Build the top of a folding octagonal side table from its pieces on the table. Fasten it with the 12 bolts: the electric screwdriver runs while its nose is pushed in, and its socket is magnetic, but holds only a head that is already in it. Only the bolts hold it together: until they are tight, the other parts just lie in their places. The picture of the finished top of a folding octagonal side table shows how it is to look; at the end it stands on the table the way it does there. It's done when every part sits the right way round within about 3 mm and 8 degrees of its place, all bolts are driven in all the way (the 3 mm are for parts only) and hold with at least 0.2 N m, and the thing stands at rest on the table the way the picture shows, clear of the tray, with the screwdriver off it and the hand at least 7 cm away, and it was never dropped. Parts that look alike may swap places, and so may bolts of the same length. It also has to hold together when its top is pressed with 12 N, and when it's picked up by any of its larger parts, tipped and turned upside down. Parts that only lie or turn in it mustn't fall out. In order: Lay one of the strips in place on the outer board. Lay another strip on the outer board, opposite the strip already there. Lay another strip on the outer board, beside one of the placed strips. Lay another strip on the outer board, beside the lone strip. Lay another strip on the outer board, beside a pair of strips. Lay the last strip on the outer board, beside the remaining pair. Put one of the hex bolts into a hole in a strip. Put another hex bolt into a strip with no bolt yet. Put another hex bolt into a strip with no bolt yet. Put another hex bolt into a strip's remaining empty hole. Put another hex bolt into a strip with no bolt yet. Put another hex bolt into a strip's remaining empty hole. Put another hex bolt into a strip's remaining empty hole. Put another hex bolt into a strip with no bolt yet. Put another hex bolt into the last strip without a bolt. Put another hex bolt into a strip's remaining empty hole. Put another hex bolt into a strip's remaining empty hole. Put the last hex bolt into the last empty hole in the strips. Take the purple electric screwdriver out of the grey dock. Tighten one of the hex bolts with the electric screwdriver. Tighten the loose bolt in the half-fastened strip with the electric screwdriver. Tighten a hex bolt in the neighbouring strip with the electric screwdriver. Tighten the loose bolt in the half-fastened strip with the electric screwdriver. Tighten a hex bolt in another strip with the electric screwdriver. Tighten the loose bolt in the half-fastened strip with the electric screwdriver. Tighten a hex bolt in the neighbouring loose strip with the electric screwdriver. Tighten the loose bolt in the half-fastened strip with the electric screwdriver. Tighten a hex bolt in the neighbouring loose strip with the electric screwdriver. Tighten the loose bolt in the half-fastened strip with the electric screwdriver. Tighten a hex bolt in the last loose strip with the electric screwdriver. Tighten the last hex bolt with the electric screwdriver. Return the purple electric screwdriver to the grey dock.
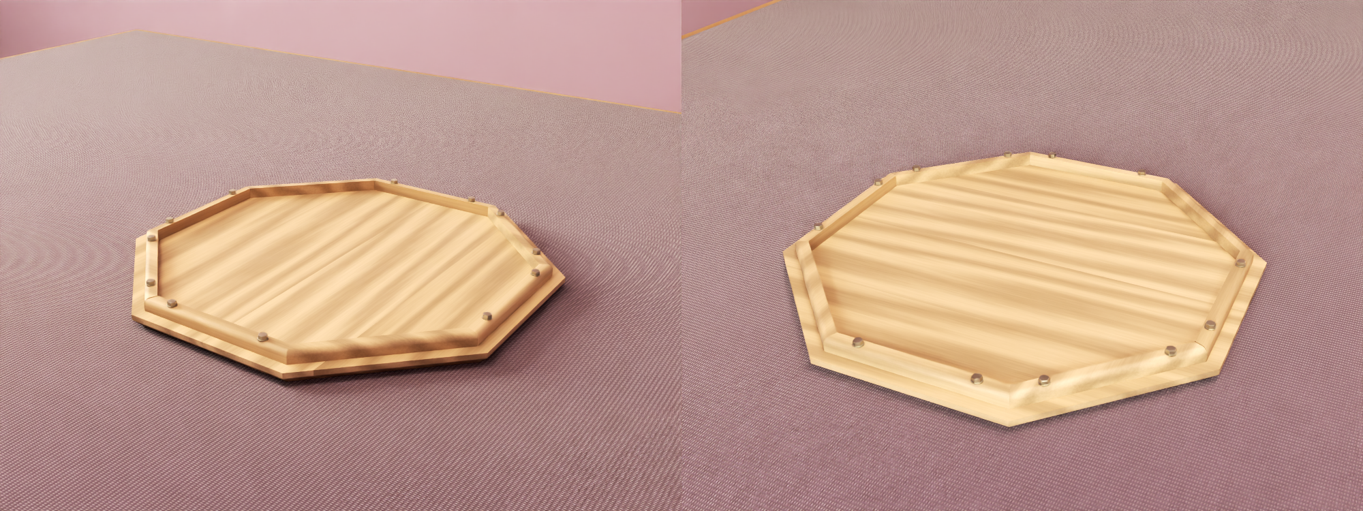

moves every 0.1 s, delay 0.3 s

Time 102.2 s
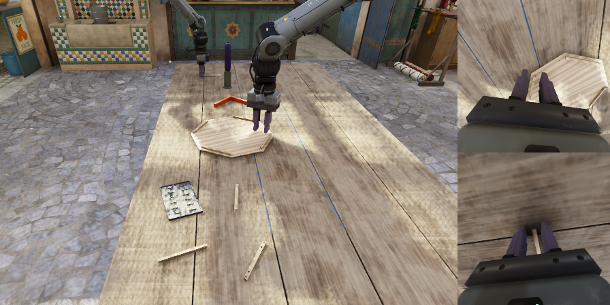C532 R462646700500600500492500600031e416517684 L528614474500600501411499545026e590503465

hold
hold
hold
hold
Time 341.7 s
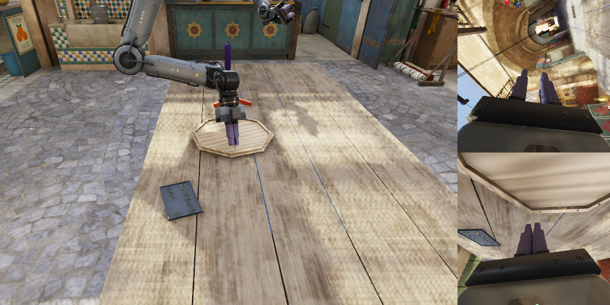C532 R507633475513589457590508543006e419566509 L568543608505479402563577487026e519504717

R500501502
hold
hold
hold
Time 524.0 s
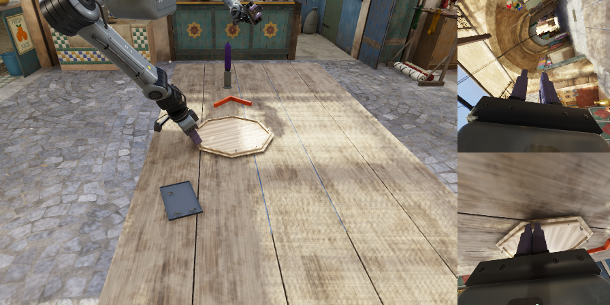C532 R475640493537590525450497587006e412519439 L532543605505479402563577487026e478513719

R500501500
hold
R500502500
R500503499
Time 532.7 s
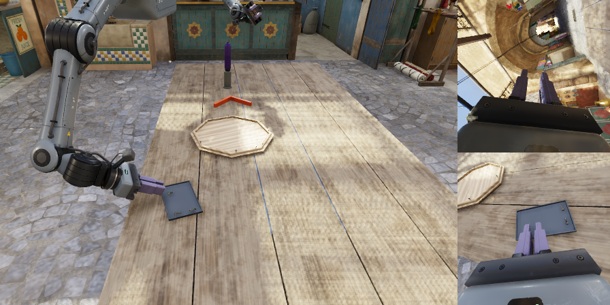C532 R454636421575556536540505409010e405540446 L532543605505479402563577487026e478513719

R499500500
hold
R501500500500500500500
R500500500
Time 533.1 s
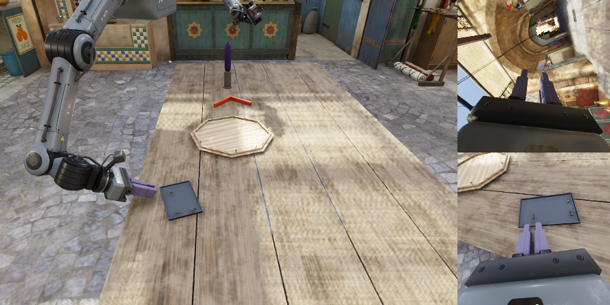C532 R449638422574556537545500411010e401545449 L532543605505479402563577487026e478513719

R500500500
hold
hold
hold
hold
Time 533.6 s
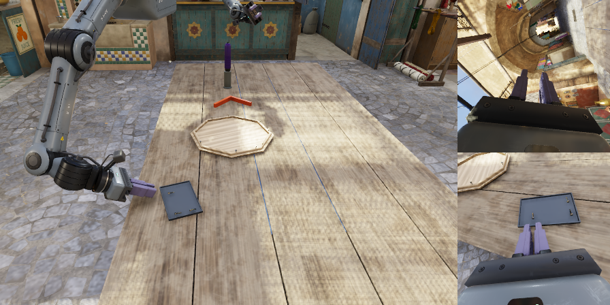C532 R449638422574556537545500411010e401545449 L532543605505479402563577487026e478513719

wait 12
R501500500
R505500503
R510501506
R516502507499501500500e506480489
R520502509
R520502510500501500500
R517504509
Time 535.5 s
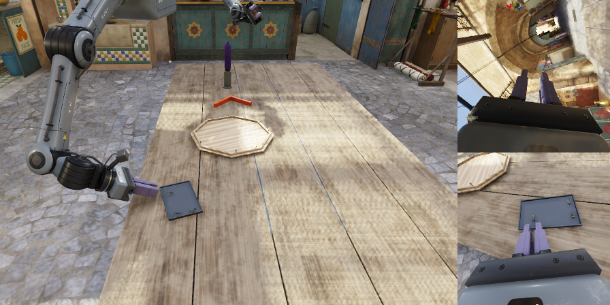C532 R451639423574556537545500411010e403542447 L532543605505479402563577487026e478513719

R509505506
R503505502
R500505500
R500504500
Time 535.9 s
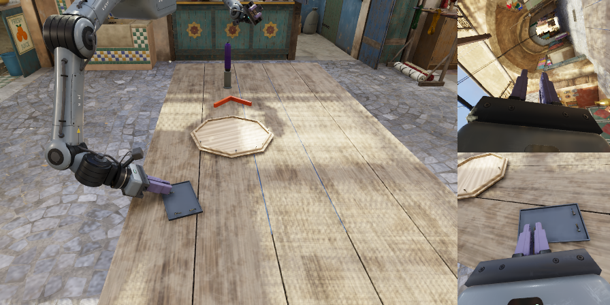C532 R460640427575556536544499410010e406536444 L532543605505479402563577487026e478513718

hold
R500501500
R500500499500500500490
R500500500
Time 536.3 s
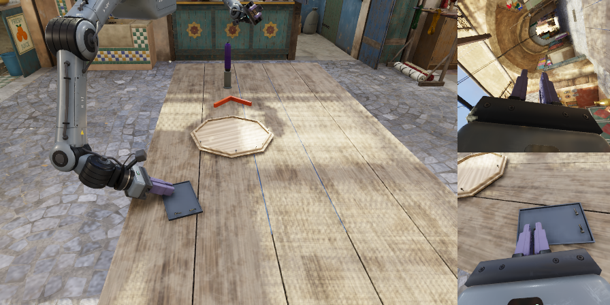C532 R461642428575556536544499410010e406538445 L532543605505479402563577487026e478512719

hold
hold
hold
hold
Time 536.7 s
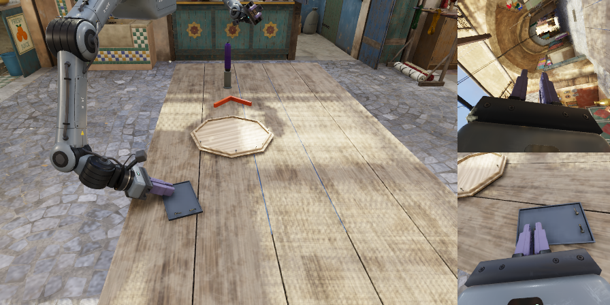C532 R461642428575556536544499410010e406538445 L532543605505479402563577487026e478512719

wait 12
R500497500
R500493500
R501489500501502501500
R503486501503504502500
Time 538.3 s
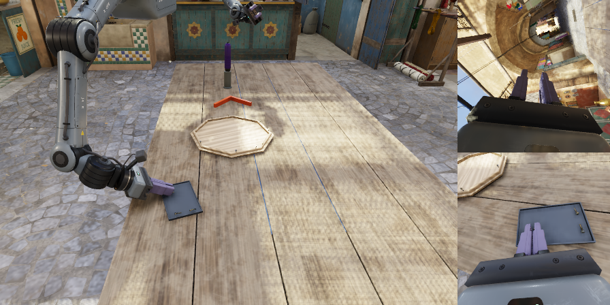C532 R461642428575556536544499410006e406538445 L532543605505479402563577487026e478512719

R505486504506507503500
R508489507509511504500
R509491508511513504500
R510492509511513504500
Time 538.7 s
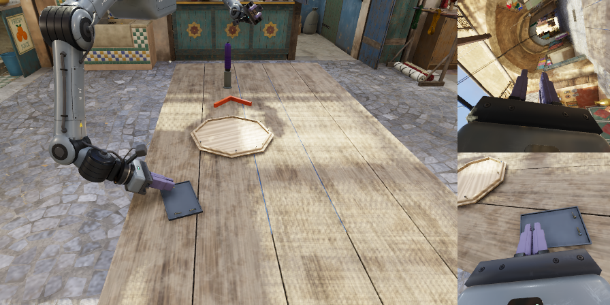C532 R462637428575556534540503408006e407531442 L532543605505479402563577487026e478512719

R509494509511513505500
R509494509512513505500
R509494509512513505500
R509494509512513505500
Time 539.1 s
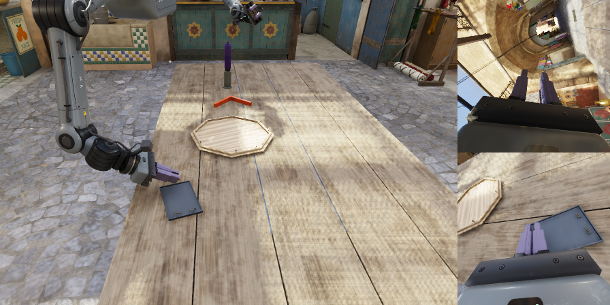C532 R466633432578556528520520404006e406523440 L532543605505479402563577487026e478513719

R510494509512513505500
R510495510512513505500
R510496510512513505500
R509496510512513505500
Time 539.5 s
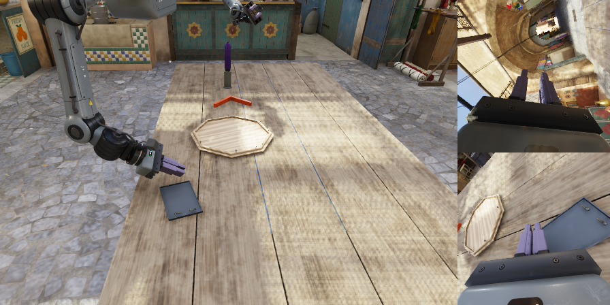C532 R470631436578558523498539408006e406517439 L532543605505479402563577487026e478513719

R509495509511513505500
R509495509511513504500
R510496510512513504500
R510496510512513505500
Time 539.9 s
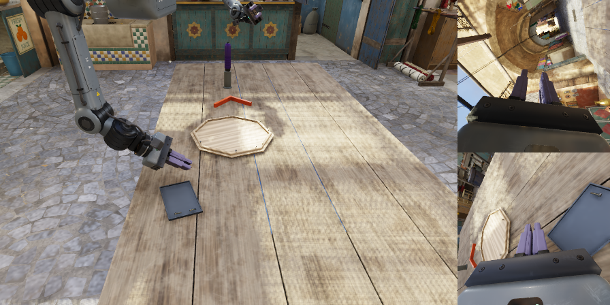C532 R474629440578560518477554419006e406512438 L532543605505479402563577487026e478513719

R510495510512513505500
R510496510512513505500
R510497510512513505500
R510497510512513505500
